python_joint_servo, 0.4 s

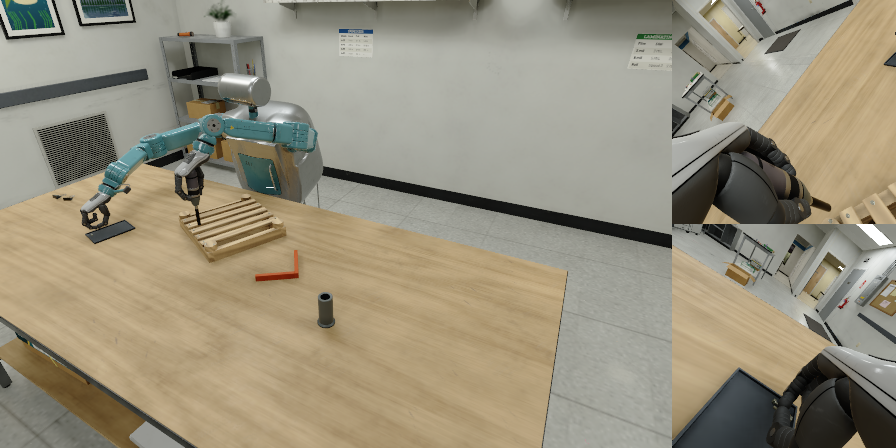R joints 100 32 -83 61 50 -52 60, 804 -260 19, 19 11 -98, 95 -28 16, 0, tips 18 39 106, 19 52 108, 7 45 63. L joints 132 32 -95 67 91 -73 23, 711 202 226, -3 3 -100, -97 24 4, 26, tips 19 -26 124, 23 -66 124, 6 -68 123. Torso joints 110. Base. Camera 1487 1180 761, -75 -45 -49, -50 87 -2
right.servo_j([1.751, 0.559, -1.456, 1.073, 0.867, -0.907, 1.051])
right.gripper.move(0.000)
right.move_thumb(0.018, 0.039, 0.106)
right.move_index(0.019, 0.052, 0.108)
right.move_middle(0.007, 0.045, 0.063)
left.servo_j([2.312, 0.554, -1.650, 1.177, 1.593, -1.270, 0.397])
left.gripper.move(0.026)
left.move_thumb(0.019, -0.026, 0.124)
left.move_index(0.023, -0.066, 0.124)
left.move_middle(0.006, -0.068, 0.123)
torso.move(0.110)
base.move(0.000, 0.000, 0.000)

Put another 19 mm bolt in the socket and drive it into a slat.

right.servo_j([1.777, 0.597, -1.508, 1.129, 0.898, -0.872, 1.041])
right.move_thumb(0.018, 0.043, 0.104)
right.move_index(0.020, 0.048, 0.105)
left.servo_j([2.315, 0.552, -1.667, 1.174, 1.604, -1.259, 0.395])
left.gripper.move(0.011)
left.move_thumb(0.019, -0.059, 0.110)
left.move_index(0.022, -0.053, 0.119)
left.move_middle(0.006, -0.054, 0.118)
torso.move(0.112)
